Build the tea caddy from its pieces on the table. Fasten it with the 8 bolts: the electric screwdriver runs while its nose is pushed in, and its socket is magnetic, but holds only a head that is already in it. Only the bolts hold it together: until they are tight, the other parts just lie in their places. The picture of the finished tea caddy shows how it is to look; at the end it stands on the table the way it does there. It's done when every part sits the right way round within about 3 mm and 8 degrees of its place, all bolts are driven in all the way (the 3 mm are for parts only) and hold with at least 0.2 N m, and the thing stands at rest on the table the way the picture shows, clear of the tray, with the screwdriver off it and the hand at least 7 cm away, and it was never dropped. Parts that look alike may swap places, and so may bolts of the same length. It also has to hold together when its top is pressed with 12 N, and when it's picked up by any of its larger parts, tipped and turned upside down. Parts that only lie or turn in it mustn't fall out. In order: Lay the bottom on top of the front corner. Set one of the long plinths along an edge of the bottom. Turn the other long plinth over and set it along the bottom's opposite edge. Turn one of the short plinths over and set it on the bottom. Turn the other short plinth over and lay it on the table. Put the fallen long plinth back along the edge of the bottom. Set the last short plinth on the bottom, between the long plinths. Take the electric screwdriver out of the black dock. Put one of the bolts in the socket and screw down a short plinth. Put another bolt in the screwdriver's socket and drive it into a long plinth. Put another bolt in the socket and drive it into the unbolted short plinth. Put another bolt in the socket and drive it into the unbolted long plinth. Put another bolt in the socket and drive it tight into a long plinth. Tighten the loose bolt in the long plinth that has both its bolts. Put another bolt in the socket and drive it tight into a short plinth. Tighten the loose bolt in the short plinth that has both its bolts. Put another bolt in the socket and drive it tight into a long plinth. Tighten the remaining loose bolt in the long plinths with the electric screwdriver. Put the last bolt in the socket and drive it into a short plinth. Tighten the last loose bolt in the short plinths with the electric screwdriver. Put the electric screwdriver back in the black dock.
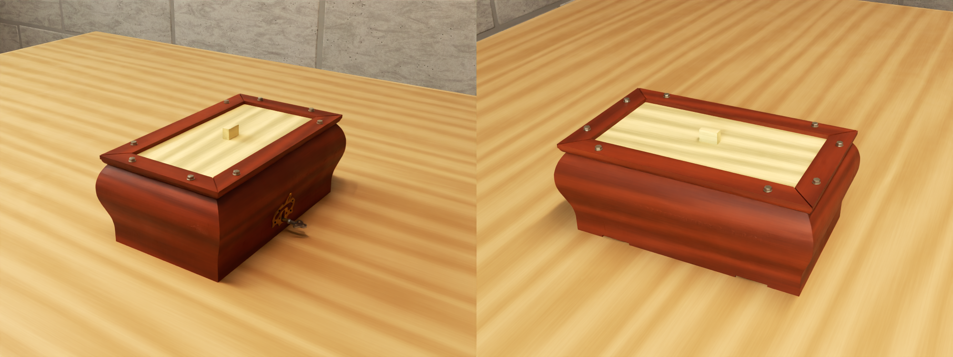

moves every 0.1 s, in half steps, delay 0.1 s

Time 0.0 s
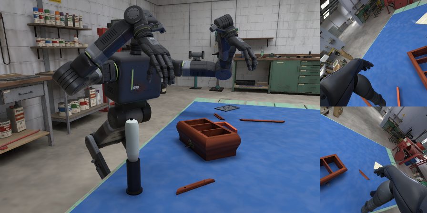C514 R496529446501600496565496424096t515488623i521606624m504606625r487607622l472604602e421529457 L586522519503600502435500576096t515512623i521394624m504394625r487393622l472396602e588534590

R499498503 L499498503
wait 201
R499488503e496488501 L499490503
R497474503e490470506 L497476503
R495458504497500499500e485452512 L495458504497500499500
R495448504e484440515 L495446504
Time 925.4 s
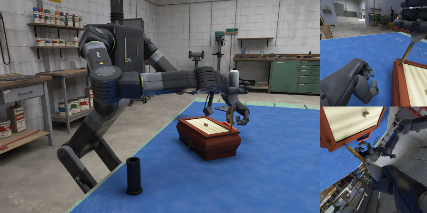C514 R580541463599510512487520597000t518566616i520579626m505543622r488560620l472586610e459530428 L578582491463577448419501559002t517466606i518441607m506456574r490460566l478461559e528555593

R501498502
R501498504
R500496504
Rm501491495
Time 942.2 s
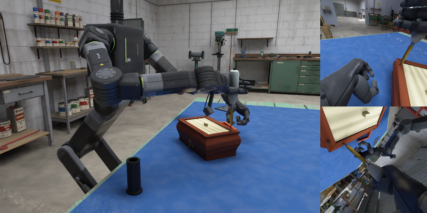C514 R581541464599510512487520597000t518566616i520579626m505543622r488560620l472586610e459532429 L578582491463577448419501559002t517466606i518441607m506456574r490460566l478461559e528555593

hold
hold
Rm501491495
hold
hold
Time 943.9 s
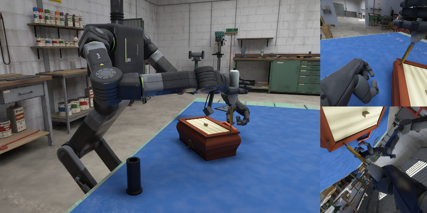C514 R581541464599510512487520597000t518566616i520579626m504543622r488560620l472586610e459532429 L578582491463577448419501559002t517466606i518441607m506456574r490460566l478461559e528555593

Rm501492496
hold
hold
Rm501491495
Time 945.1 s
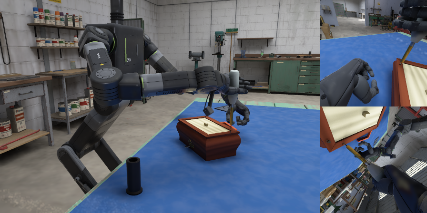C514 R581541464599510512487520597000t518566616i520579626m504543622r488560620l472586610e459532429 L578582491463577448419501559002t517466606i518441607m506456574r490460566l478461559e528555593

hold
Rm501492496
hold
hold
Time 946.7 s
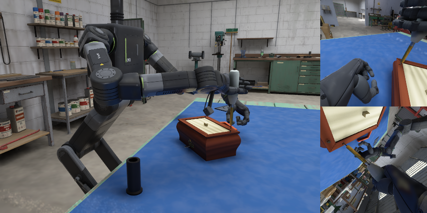C514 R581541464599510511487520597000t518566616i520579626m504543622r488560620l472586610e459532429 L578582491463577448419501559002t517466606i518441607m506456574r490460566l478461559e528555593

Rm501491495
hold
hold
Rm501492496
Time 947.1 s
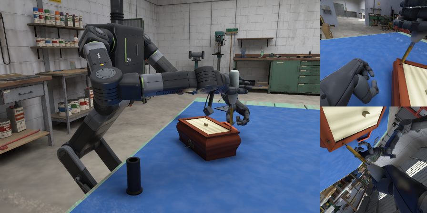C514 R581541464599510512487520597000t518566616i520579626m505543622r488560620l472586610e459532429 L578582491463577448419501559002t517466606i518441607m506456574r490460566l478461559e528555593

hold
hold
Rm501491495
hold
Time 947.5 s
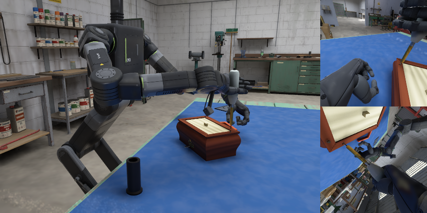C514 R581541464599510512487520597000t518566616i520579626m504543622r488560620l472586610e459532429 L578582491463577448419501559002t517466606i518441607m506456574r490460566l478461559e528555593

hold
Rm501492496
hold
hold
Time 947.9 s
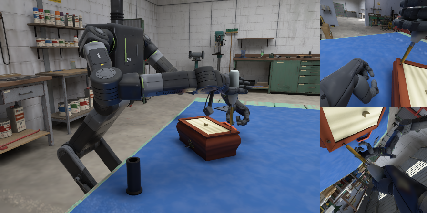C514 R581541464599510511487520597000t518566616i520579626m504543622r488560620l472586610e459532429 L578582491463577448419501559002t517466606i518441607m506456574r490460566l478461559e528555593

Rm501491495
hold
hold
Rm501492496
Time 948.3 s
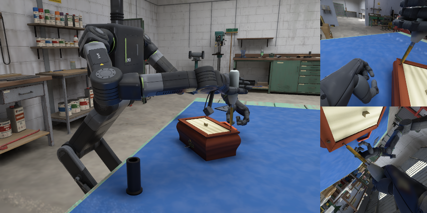C514 R581541464599510512487520597000t518566616i520579626m505543622r488560620l472586610e459532429 L578582491463577448419501559002t517466606i518441607m506456574r490460566l478461559e528555593

hold
hold
Rm501491495
R497494503
R499490503
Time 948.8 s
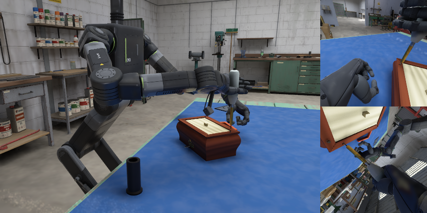C514 R580541464599510512487520597000t518566616i520579626m505543622r488560620l472586610e459531429 L578582491463577448419501559002t517466606i518441607m506456574r490460566l478461559e528555593

R500486504m501492496
R502488510
R502492516
R503494520m501491495
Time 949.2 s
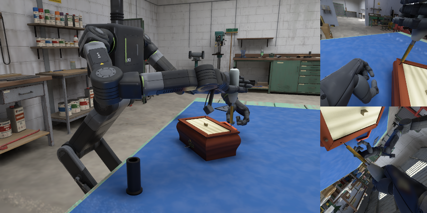C514 R581540465599510512487520597000t518566616i520579626m504543622r488560620l472586610e459531429 L578582491463577448419501559002t517466606i518441607m506456574r490460566l478461559e528555593

R504494522
R504494522
R503494520m501492496
R502498516
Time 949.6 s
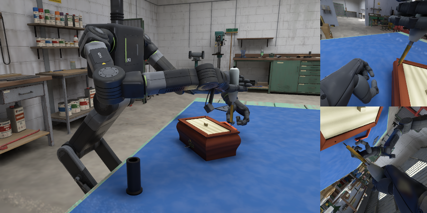C514 R582539469599509511487520597000t518566616i520579626m505543622r488560620l472586610e461531429 L578582491463577448419501559002t517466606i518441607m506456574r490460566l478461559e528555593

R501504513
R499508509m501491495
R497508503
R496506501
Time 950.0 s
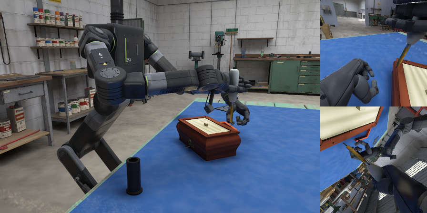C514 R582541470599509511487520597000t518566616i520579626m505543622r488560620l472586610e461532430 L578582491463577448419501559002t517466606i518441607m506456574r490460566l478461559e528555593

R498502501m501492496
R499500503
hold
Rm501491495
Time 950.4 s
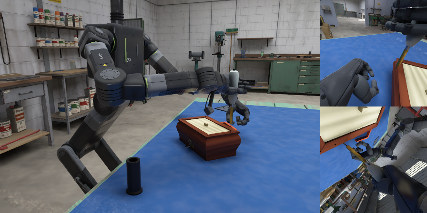C514 R582542470599509511487520597000t518566616i520579626m504543622r488560620l472586610e461532430 L578582491463577448419501559002t517466606i518441607m506456574r490460566l478461559e528555593

R499496503
hold
hold
Rm501492496
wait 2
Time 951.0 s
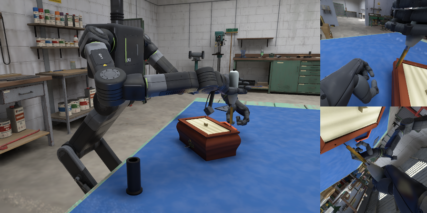C514 R582542470599509512487520597000t518566616i520579626m504543622r488560620l472586610e461532430 L578582491463577448419501559002t517466606i518441607m506456574r490460566l478461559e528555593

Rm501491495
hold
hold
Rm501492496
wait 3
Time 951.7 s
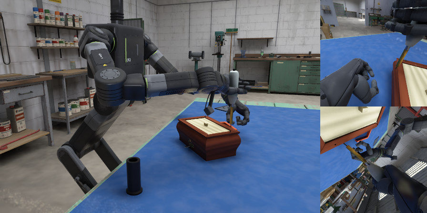C514 R582542470599509512487520597000t518566616i520579626m504543622r488560620l472586610e461532430 L578582491463577448419501559002t517466606i518441607m506456574r490460566l478461559e528555593

Rm501491495
hold
hold
Rm501492496
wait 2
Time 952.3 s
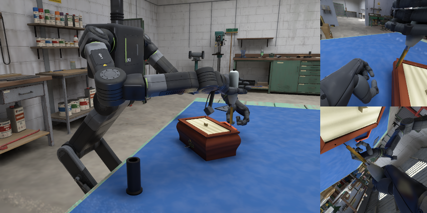C514 R582542470599509512487520597000t518566616i520579626m504543622r488560620l472586610e461532430 L578582491463577448419501559002t517466606i518441607m506456574r490460566l478461559e528555593

Rm501491495
hold
hold
Rm501492496
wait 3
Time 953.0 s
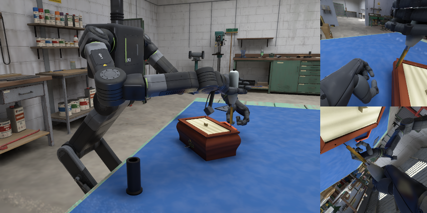C514 R582542470599509511487520597000t518566616i520579626m504543622r488560620l472586610e461532430 L578582491463577448419501559002t517466606i518441607m506456574r490460566l478461559e528555593

Rm501491495
hold
hold
Rm501492496
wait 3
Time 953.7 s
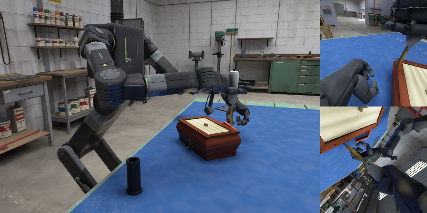C514 R582542470599509512487520597000t518566616i520579626m504543622r488560620l472586610e461532430 L578582491463577448419501559002t517466606i518441607m506456574r490460566l478461559e528555593

Rm501491495
hold
hold
Rm501492496
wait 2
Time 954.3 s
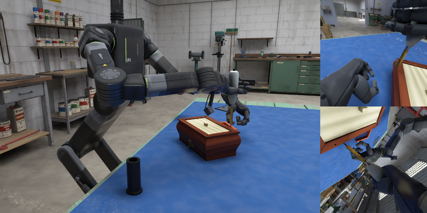C514 R582542470599509512487520597000t518566616i520579626m504543622r488560620l472586610e461532430 L578582491463577448419501559002t517466606i518441607m506456574r490460566l478461559e528555593

hold
Rm501491495
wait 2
Rm501492496
hold
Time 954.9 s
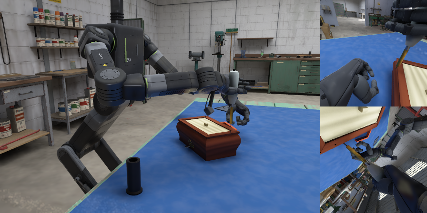C514 R582542470599509512487520597000t518566616i520579626m505543622r488560620l472586610e461532430 L578582491463577448419501559002t517466606i518441607m506456574r490460566l478461559e528555593

hold
hold
hold
Rm501491495
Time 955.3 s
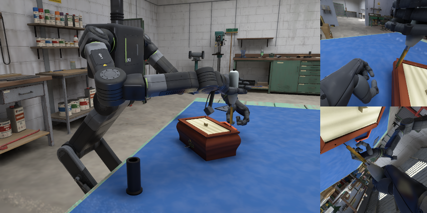C514 R582542470599509512487520597000t518566616i520579626m504543622r488560620l472586610e461532430 L578582491463577448419501559002t517466606i518441607m506456574r490460566l478461559e528555593

hold
hold
Rm501492496
hold
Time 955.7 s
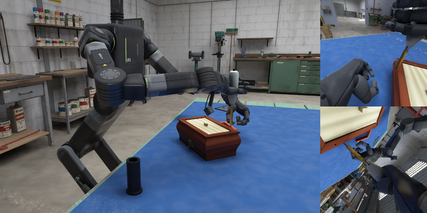C514 R582542470599509512487520597000t518566616i520579626m505543622r488560620l472586610e461532430 L578582491463577448419501559002t517466606i518441607m506456574r490460566l478461559e528555593

hold
hold
Rm501491495
hold
hold
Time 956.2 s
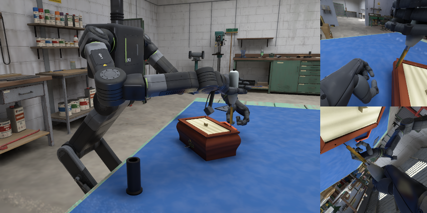C514 R582542470599509512487520597000t518566616i520579626m505543622r488560620l472586610e461532430 L578582491463577448419501559002t517466606i518441607m506456574r490460566l478461559e528555593

Rm501492496
hold
hold
hold
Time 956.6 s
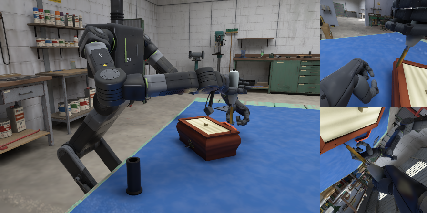C514 R582542470599509512487520597000t518566616i520579626m504543622r488560620l472586610e461532430 L578582491463577448419501559002t517466606i518441607m506456574r490460566l478461559e528555593

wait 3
Rm501491495
hold
hold
Rm501492496
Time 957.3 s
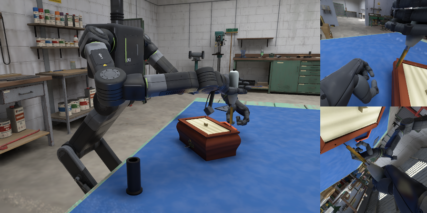C514 R582542470599509512487520597000t518566616i520579626m505543622r488560620l472586610e461532430 L578582491463577448419501559002t517466606i518441607m506456574r490460566l478461559e528555593

hold
hold
hold
hold
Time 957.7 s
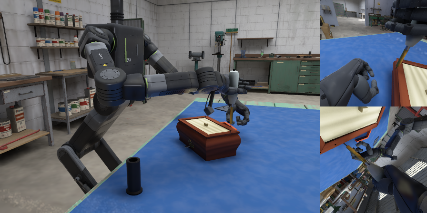C514 R582542470599509511487520597000t518566616i520579626m504543622r488560620l472586610e461532430 L578582491463577448419501559002t517466606i518441607m506456574r490460566l478461559e528555593

hold
Rm501491495
hold
hold
Rm501492496
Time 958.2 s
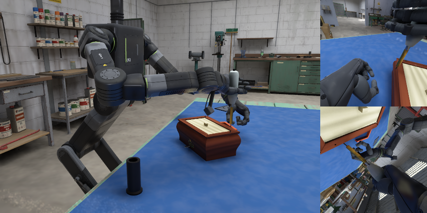C514 R582542470599509512487520597000t518566616i520579626m505543622r488560620l472586610e461532430 L578582491463577448419501559002t517466606i518441607m506456574r490460566l478461559e528555593

hold
hold
R496496501
R494496500
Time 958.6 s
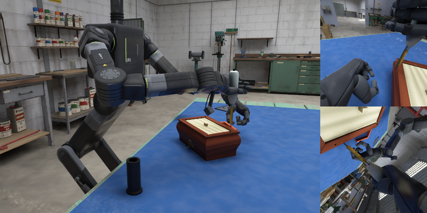C514 R582542470599509512487520597000t518566616i520579626m504543622r488560620l472586610e461532430 L578582491463577448419501559002t517466606i518441607m506456574r490460566l478461559e528555593

R494496500m501491495
R494496500
hold
Rm501492496
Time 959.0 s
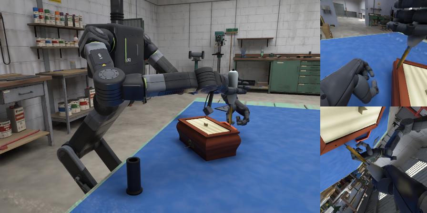C514 R581542470599509511487520597000t518566616i520579626m505543622r488560620l472586610e460532430 L578582491463577448419501559002t517466606i518441607m506456574r490460566l478461559e528555593

R497496503
hold
R496498501
hold
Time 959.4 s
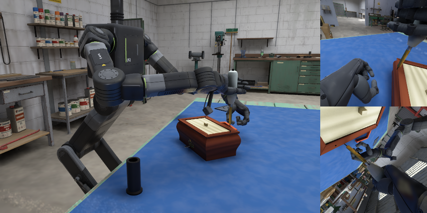C514 R581542470599509512487520597000t518566616i520579626m504543622r488560620l472586610e460532430 L578582491463577448419501559002t517466606i518441607m506456574r490460566l478461559e528555593

hold
Rm501491495
hold
hold
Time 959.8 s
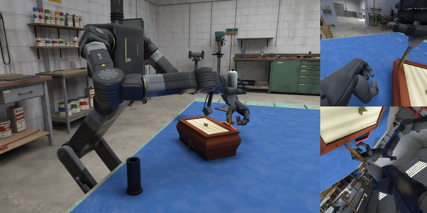C514 R581542470599509511487520597000t518566616i520579626m505543622r488560620l472586610e460532430 L578582491463577448419501559002t517466606i518441607m506456574r490460566l478461559e528555593

Rm501492496
hold
hold
hold
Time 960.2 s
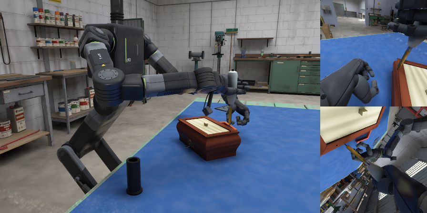C514 R581542470599509512487520597000t518566616i520579626m504543622r488560620l472586610e460532430 L578582491463577448419501559002t517466606i518441607m506456574r490460566l478461559e528555593

Rm501491495
hold
hold
Rm501492496
hold
